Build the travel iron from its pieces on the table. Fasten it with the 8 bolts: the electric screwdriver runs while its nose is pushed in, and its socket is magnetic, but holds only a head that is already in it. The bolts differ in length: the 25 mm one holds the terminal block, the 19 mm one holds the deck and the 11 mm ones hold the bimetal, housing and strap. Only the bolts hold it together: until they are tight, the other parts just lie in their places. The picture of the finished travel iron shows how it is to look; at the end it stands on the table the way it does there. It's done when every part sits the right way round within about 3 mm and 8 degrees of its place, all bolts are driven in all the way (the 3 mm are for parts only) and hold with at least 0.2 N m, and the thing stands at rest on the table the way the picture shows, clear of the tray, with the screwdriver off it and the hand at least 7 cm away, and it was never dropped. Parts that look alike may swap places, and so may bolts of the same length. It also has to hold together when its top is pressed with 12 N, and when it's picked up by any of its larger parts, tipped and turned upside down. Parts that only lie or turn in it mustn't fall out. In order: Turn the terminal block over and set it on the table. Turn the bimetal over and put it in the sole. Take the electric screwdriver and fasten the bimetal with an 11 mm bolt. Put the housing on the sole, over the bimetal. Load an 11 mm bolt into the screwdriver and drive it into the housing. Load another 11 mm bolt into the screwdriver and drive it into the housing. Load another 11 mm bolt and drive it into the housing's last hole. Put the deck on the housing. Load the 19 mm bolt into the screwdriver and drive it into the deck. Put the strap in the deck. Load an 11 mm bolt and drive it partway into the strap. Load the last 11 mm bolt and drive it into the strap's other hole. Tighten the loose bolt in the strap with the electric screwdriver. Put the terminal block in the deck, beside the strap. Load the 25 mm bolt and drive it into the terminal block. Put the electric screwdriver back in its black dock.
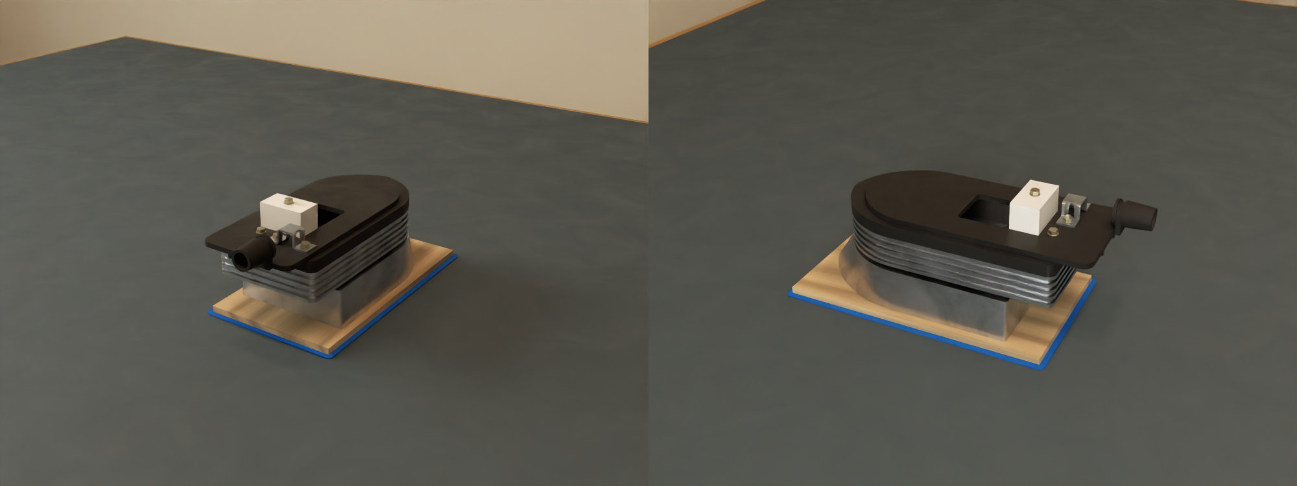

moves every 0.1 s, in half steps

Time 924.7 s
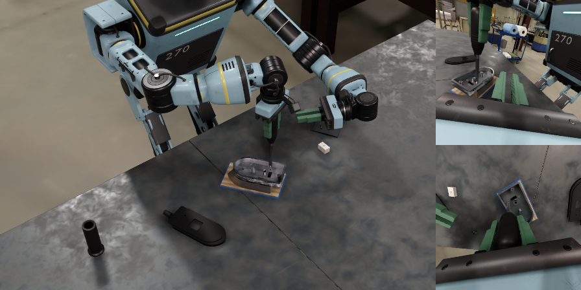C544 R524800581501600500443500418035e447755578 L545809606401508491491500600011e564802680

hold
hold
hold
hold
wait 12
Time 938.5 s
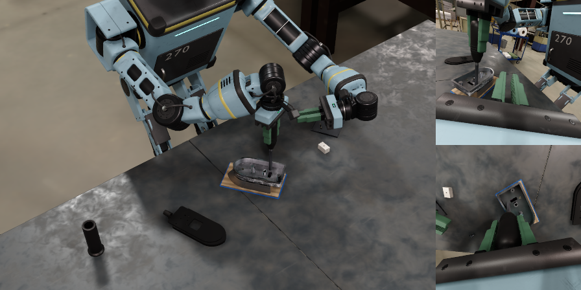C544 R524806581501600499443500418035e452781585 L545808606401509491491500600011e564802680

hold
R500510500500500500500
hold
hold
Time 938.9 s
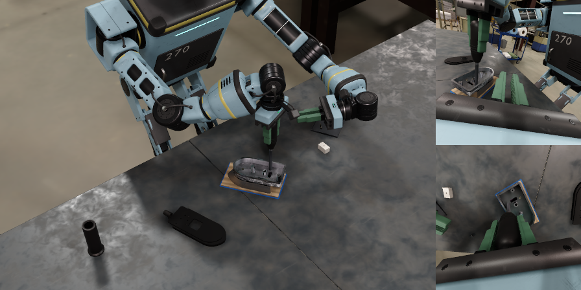C544 R524806581501600499443500418035e452782585 L545808606401508491491500600011e564802680

hold
hold
hold
hold
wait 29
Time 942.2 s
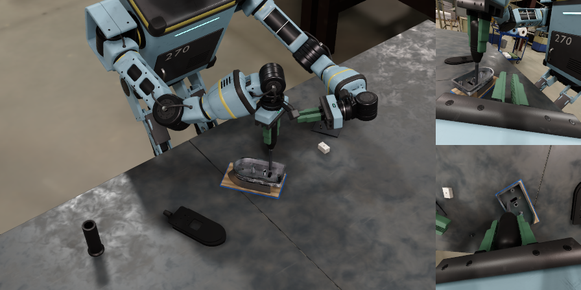C544 R524806581501600499443500418035e452782585 L545808606401508491491500600011e564802680

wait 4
R500506500 L500504498499500496540
R500504500 L499508494499500490540
R500498500e495490495 L496514488499500478540
R500488500 L495520480497502464540
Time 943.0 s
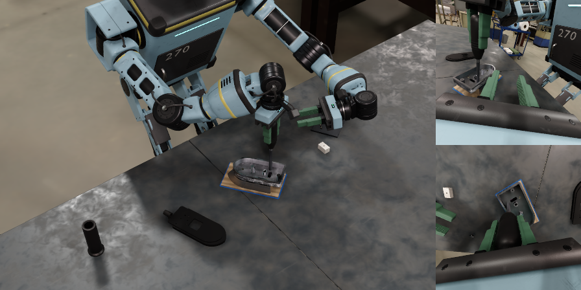C544 R524805581501600499443500418035e452780585 L544810605402517491491501600043e564801679

R498474498e497474490 L494526475495504450540
R494454497e494462485 L492532473492508443540
R481446493e485456478 L494532471490510441528
R466450487500502500500e470458472 L494532471488514441500
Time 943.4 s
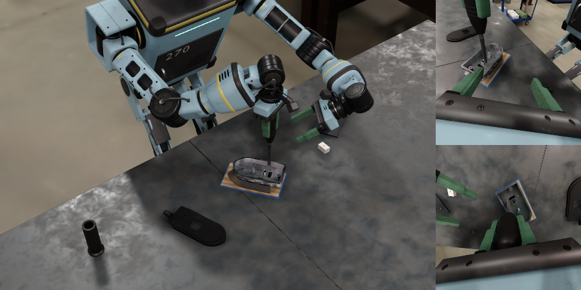C544 R522798580501600499443500418035e451773582 L543817599416555494499509600100e566795675

R451460479500504500500e453466464 L496528470486516443500
R437474470e438476462 L496528470486520445500
R429482467502504500500e426474460 L498526474487522447500
R427480466500504500500e418460461 L501520476487526447500
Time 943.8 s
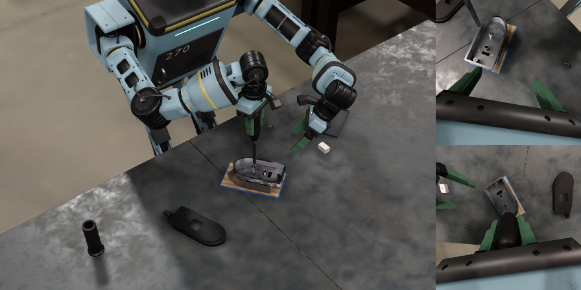C544 R509791574501600499441500419035e437767573 L542823592446584497519516597100e565789670

R423486466500504502500e412454466 L501522480491528449500
R422484464500504502500e409446472 L503518479493530450500
R422484464502504500500e410446480 L503516481495528452500
R423484466502504500500e412446488 L504512483496526458500
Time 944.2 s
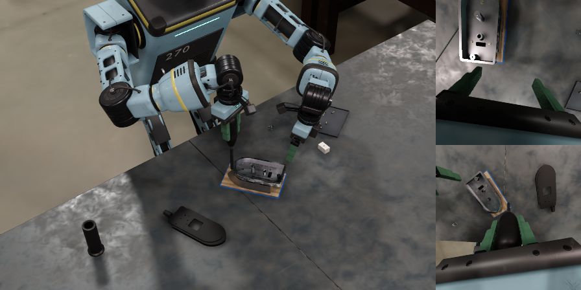C544 R492788566501600499438500421035e418756567 L543827588481598500545509589100e561784664

R423482466500504500500e415448496 L504508487496522468500
R423486466500504502500 L503508494497514478500
R422486464500504502500e428488502 L501504496498508488500
R422488464500506502500
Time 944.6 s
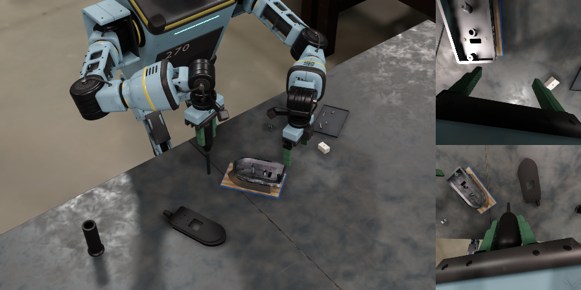C544 R474785558500600500436500423035e400749566 L544829586499600499557501582100e559781662

R429484467500504500500
R437486470500504500500 L500498500500500500500
R450490477
R468492484
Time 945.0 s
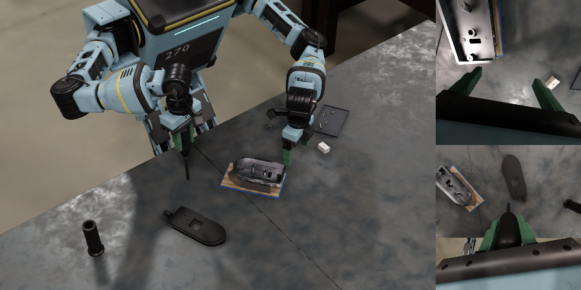C544 R460783552501600500434500425035e388749568 L543829586499600499557501582100e559781661

R485494492
hold
R500498500
hold
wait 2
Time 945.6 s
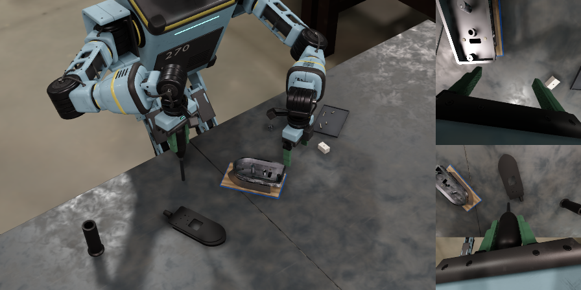C544 R458782551500600500434500425035e386749568 L544829586499600500557501582100e559781661

B500499500
B500497500
B500494500
B500490500
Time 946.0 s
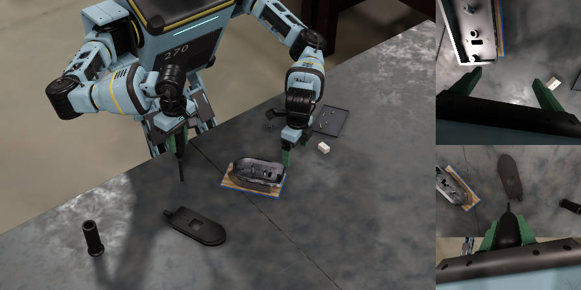C544 R457782550500600500434500425035e385749567 L542829585499600499557501582100e558781661

B500486500
B500483500
B500480500
B499477500
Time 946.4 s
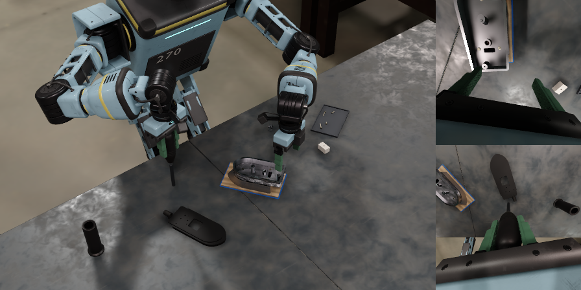C544 R451782545500600500434500425035e379749563 L536829580499600499557501582100e552781656

B499475500
B500472500
B500469500
B500468500
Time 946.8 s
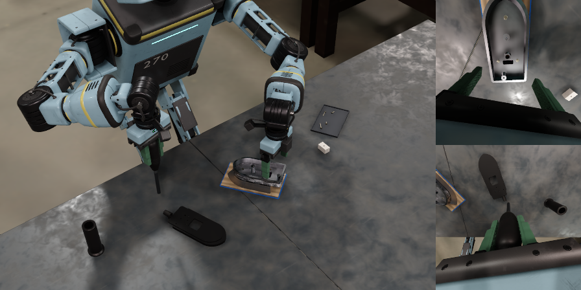C544 R440782538500600500434500425035e369749556 L525829573499600500557501582100e542781650

B499467500
B499465500
B500463500
B500462500
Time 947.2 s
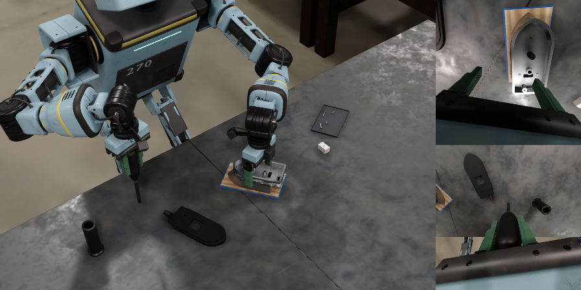C544 R427782529500600500434500425035e356749547 L512829564499600499557501582100e529781641

B499462500
B499462500
B500462500
B500463500
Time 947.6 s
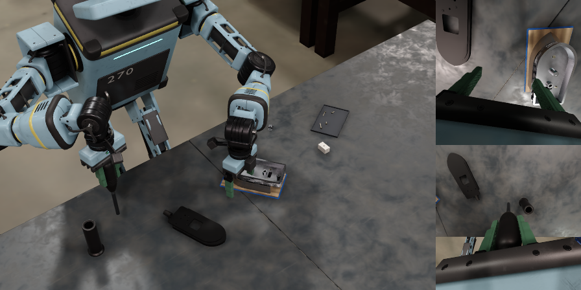C544 R413782519500600500434500425035e342749538 L498829554499600499557501582100e515781631

B500463500
B499464500
R498498500 B499465500
B500467500
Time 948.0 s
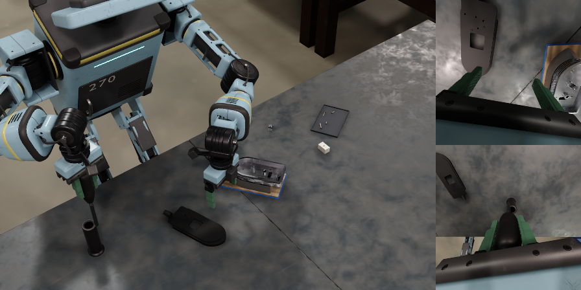C544 R399782510500600500434500425035e329749529 L484829546499600499557501582100e501781622

B500469500
B500471500
B499474500
B499476500
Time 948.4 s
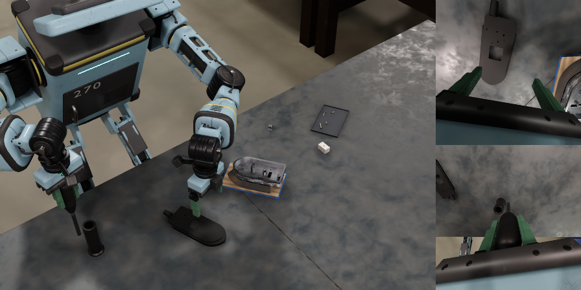C544 R389783503500600500434500425035e318749521 L474829538499600500557501582100e491781615

B500479500
B500482500
B500485500
B500489500
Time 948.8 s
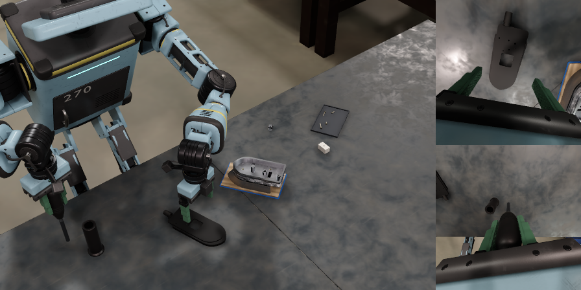C544 R383783499500600500434500425035e311749516 L468829534499600500557501582100e484781610

B500492500
B500495500
hold
hold
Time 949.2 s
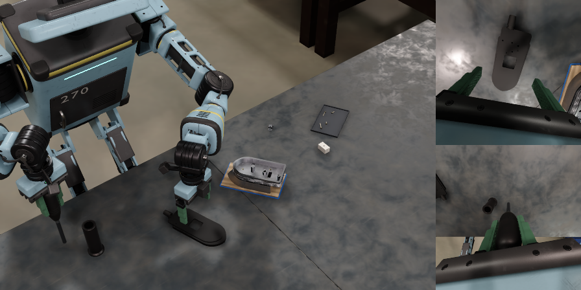C544 R381782498500600500434500425035e309749515 L466829533499600500557501582100e482781609

hold
hold
hold
hold
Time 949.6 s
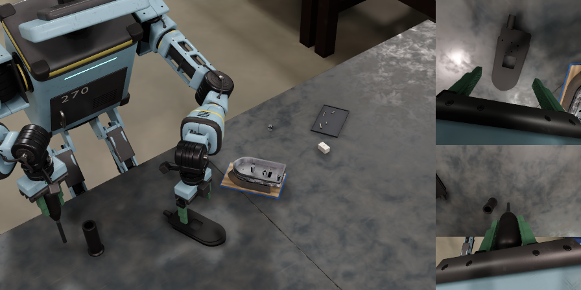C544 R381782498500600500434500425035e309749515 L467829533499600500557501582100e482781609

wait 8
L500506500
L500514498
L502528498
L504540497
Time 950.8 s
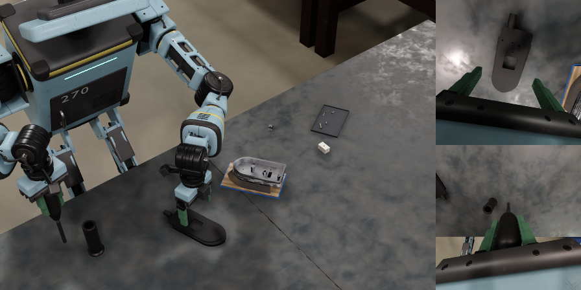C544 R381782498500600500434500425035e309749515 L467832533499600499557501582100e481782609

L502546500
L500544498
L500532498
L500520500
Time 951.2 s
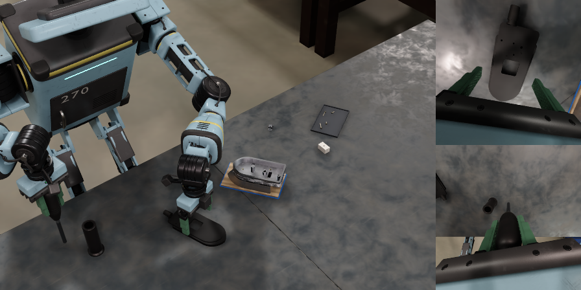C544 R381782498500600500434500425035e309749515 L467841532499600500557501582100e479786609

hold
L500504500
L500500500
hold
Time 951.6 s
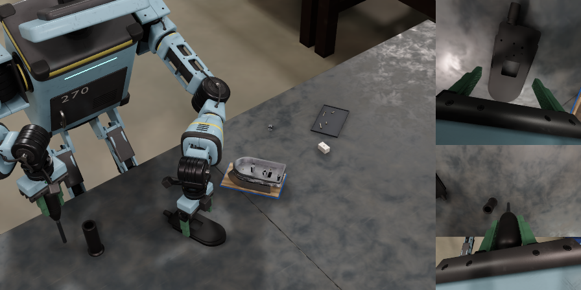C544 R381782498500600500434500425035e309749515 L467842532499600500557501582100e479787609

hold
L500500500
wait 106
L500508502
L500516502
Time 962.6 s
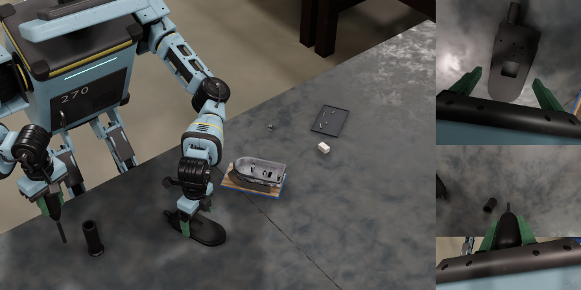C544 R381782498500600500434500425035e309749515 L467844532499600500557501582100e479787609

L500524502
L500526502
L500522502
L500516500
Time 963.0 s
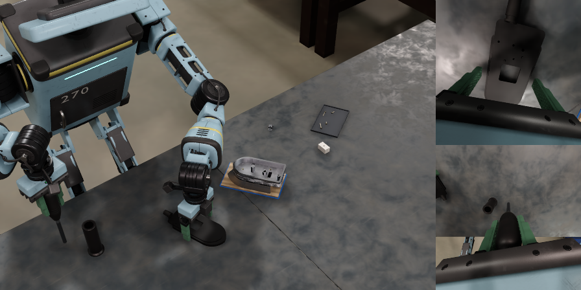C544 R381782498500600500434500425035e309749515 L467849533499600500557501582100e478790609

L500512500
hold
hold
L500500500500500498460
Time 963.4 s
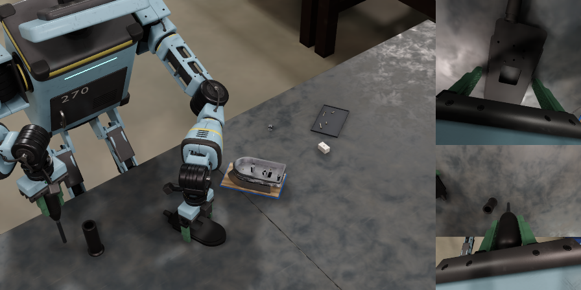C544 R381782498500600500434500425035e309749515 L467850533499600499557501582100e478790609

L500500500500500498460
L500500500500500500460
L500500502500500500460
L500500502500500500490
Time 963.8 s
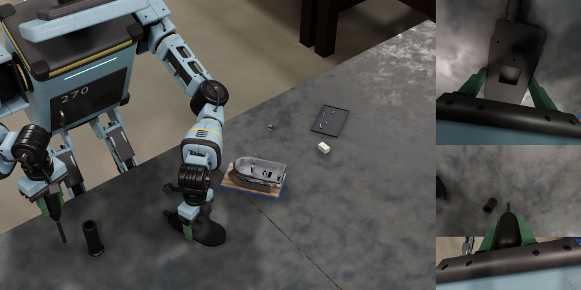C544 R381782498500600500434500425035e309749515 L467850533500600499557500582082e478790609

L500500500500500500490
L500500500500500500490
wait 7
Le472544504
hold
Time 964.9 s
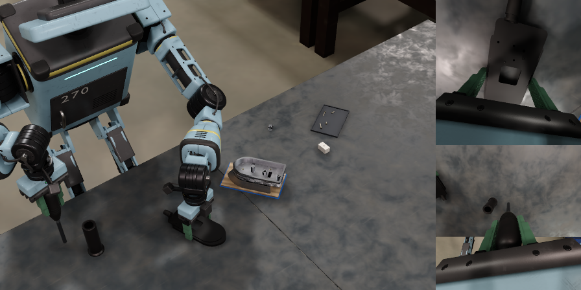C544 R381783498500600500434500425035e309750515 L467850533499600499557501582082e475794610

hold
hold
hold
hold
L500500500500500500500
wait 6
L500496500
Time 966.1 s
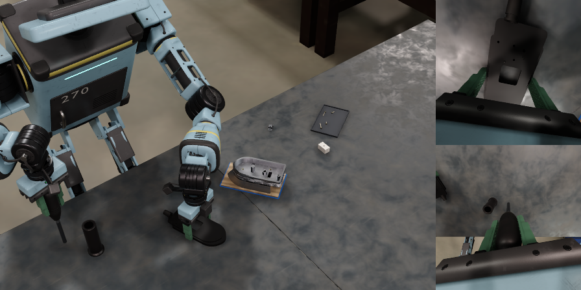C544 R381782498500600500434500425035e309750515 L467850533500600500557501582082e474796610

R502498500 L500488500
L500476500
R502498498 L500468500500506500500
R502498498 L496466499500516500500
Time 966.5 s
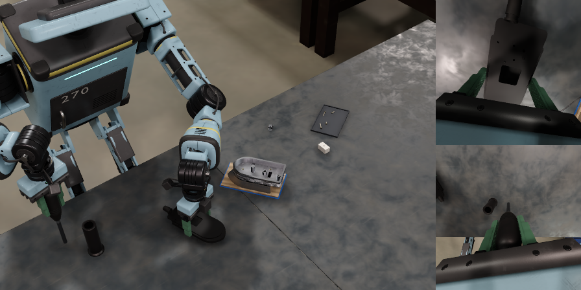C544 R382782497500600500434500425035e310750515 L467844533500600499560501580082e475794610

R502498500 L490468497500528500500
R502498500 L485474496500542500500
L483482494500550500500
L481486495500556502500
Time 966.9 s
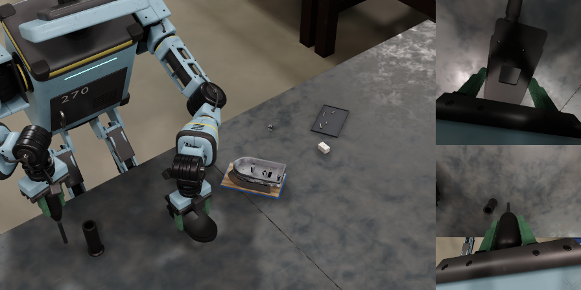C544 R382782497500600500434500425035e310750515 L464839532500600499583501556082e476791608

L481488495500558500500
L481488493500560500500
L479490493502560500500
L481490493500558500500
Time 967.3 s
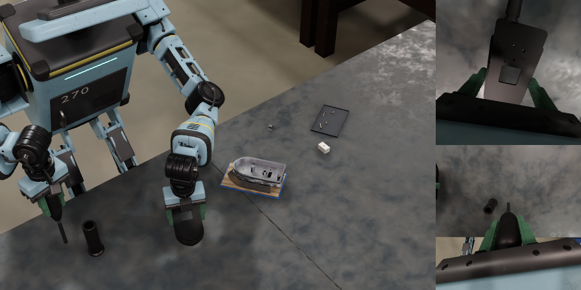C544 R382782497500600500434500425035e310750515 L459837530500600500599500513082e474789606

L481490493500558500500e499482490
L481488495500560500500
L481488495500560500500
R500498500500502500500 L481488493500560500500
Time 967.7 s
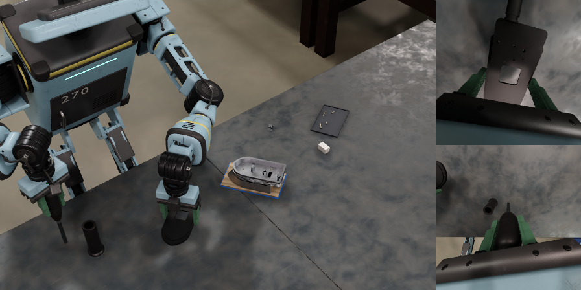C544 R382782497500600500434500425035e310750515 L455835529500600500595500468082e474785604

L481490493500560500500
L481490493500558500500
L481490495500558500500
L481490495500560500500
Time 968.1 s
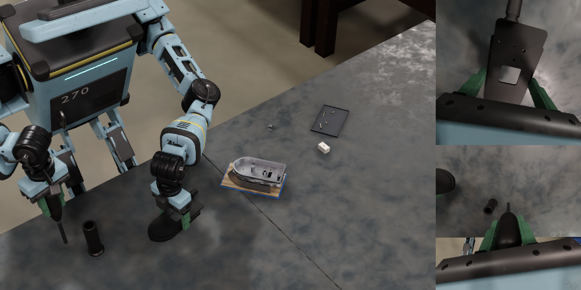C544 R382782497500600500433500426035e310750515 L451833527500600500571500429082e472783602

L481488495500560500500
L481488495500560500500
L481490495500560500500e490480489
L481490493500558500500
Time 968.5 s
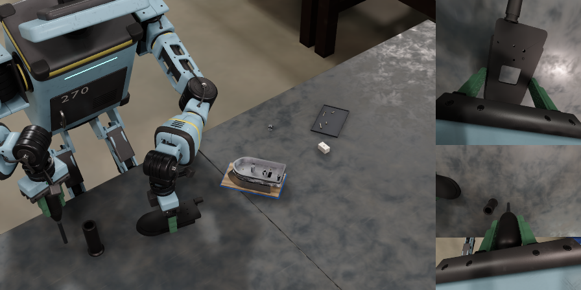C544 R382782497500600500433500426035e310749515 L447830526500600500531500405082e470780600

L481488493500558500500
L481490495500560500500
L481488493500558500500
L483492494500552500500
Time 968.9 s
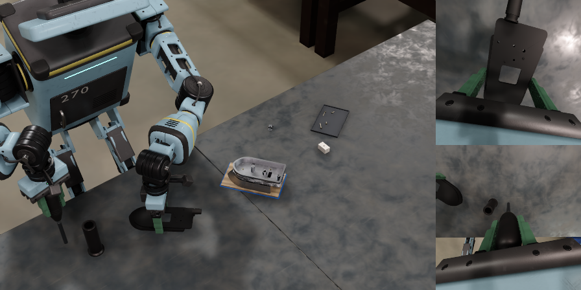C544 R382783497500600500433500426035e310749515 L442828524500600500487500401082e467777597

L485494496500542500500
L492494497500528500500
L496496499500516500500
L498498500
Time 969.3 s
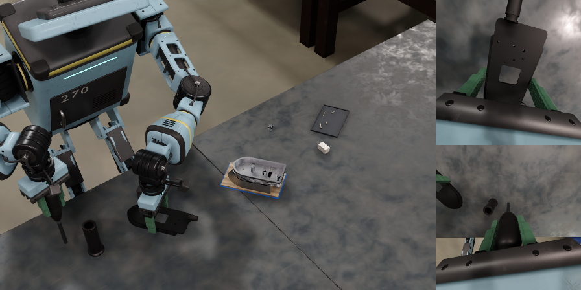C544 R382782497500600500433500426035e310749515 L441827523500600500469500405082e466776596

L498498500500502500500
hold
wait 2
B500501500
B500503500
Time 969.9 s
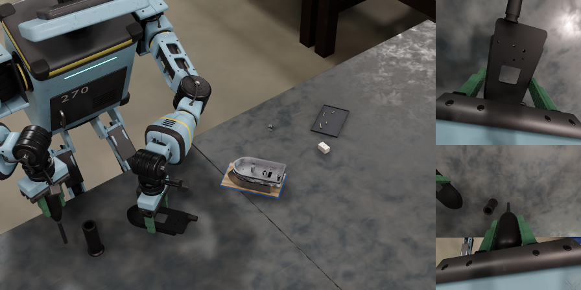C544 R382783497500600500433500426035e310749515 L441827523500600500468500405082e466776596

B500506500
L502500502 B500510500
B500514500
B500517500
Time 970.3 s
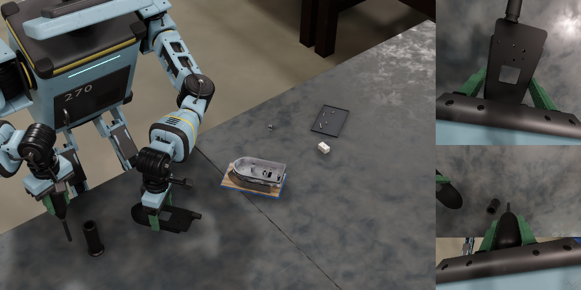C544 R386783499500600500433500426035e314749517 L444827526500600500468500405082e469776599

B501520500
B501523500
B500525500
B500528500
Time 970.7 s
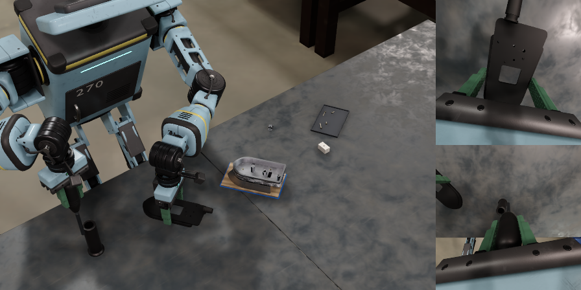C544 R394783505500600500433500426035e322749523 L452827531500600500468500405082e478776604

B500530500
B501532500
B501534500
B501535500
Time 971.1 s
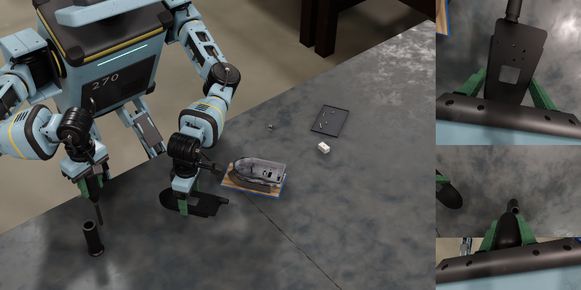C544 R406783513500600500433500426035e334749531 L464827539500600500468500405082e489776612

B500536500
B500537500
B501538500
B501538500
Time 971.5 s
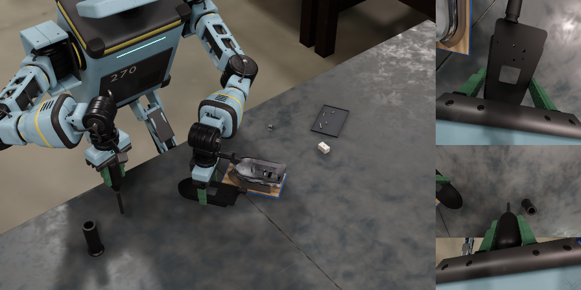C544 R419782522500600500433500426035e347749540 L478827549500600500468500405082e503776622

B501538500
B500538500
B500537500
B501536500
